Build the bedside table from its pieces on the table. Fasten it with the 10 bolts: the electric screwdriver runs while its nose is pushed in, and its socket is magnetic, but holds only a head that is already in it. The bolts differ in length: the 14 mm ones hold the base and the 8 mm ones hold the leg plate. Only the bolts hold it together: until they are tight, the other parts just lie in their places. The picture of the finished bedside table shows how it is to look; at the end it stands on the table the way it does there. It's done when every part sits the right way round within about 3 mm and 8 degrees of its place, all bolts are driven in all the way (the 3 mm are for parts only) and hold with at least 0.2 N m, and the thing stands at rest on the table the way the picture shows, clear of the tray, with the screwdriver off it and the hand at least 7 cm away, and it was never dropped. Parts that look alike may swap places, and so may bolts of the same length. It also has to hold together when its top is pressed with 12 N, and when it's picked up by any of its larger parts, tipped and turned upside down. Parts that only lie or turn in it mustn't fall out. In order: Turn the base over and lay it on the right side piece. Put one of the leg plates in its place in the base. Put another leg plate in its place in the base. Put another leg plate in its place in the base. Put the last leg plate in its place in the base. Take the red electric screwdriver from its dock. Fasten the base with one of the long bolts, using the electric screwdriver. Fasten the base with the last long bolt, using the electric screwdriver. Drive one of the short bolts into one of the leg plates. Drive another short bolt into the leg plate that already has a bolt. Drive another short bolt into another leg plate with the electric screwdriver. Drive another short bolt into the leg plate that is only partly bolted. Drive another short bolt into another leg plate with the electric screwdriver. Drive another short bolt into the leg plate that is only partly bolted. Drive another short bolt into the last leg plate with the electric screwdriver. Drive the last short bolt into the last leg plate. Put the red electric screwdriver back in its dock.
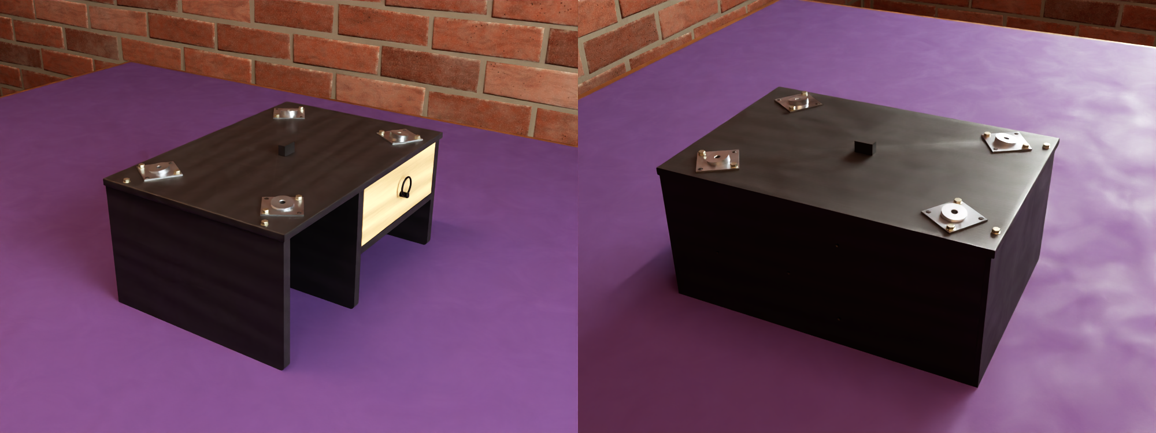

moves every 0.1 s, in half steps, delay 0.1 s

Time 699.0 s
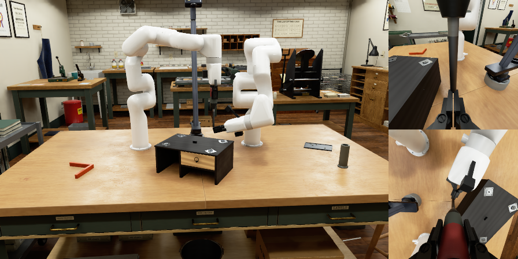C516 R525561627501600500510499401036e426502669 L528604627409529529530500595002e585502674

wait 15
L500502500
L502508500504498500500
L504512498508498499500
R500496500 L508514495512500495500
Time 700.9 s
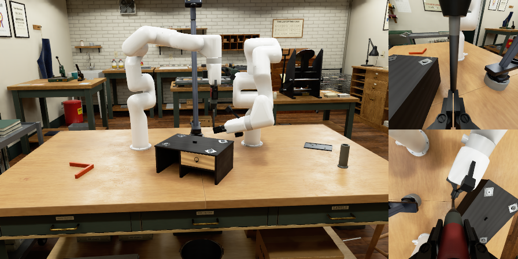C516 R525561628502600500510499401036e426502669 L528605627409529529530498595002e585502673

R500500496 L514514495519502493500
L516512495519500493500
L512508497514500495500
R500498500 L506504498508500497500
